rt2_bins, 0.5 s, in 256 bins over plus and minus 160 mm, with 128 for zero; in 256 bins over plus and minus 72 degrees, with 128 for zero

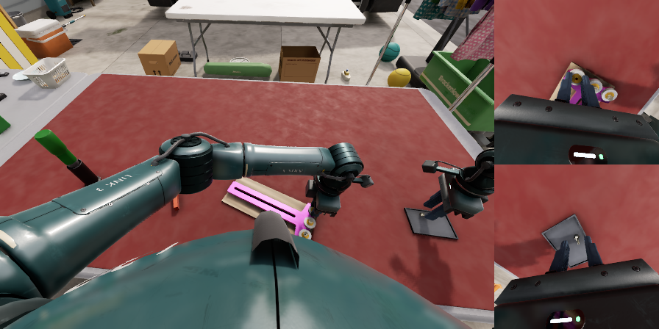R 410 -477 801, 0 0 -100, 95 -32 0, 30. L 386 -158 798, 1 0 -100, -100 9 -1, 18. Base. Camera 105 7 1322, 63 6 -78, 10 -100 0

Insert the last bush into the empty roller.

0 128 128 128 128 128 128 186 128 128 129 127 127 129 178 128 128 128
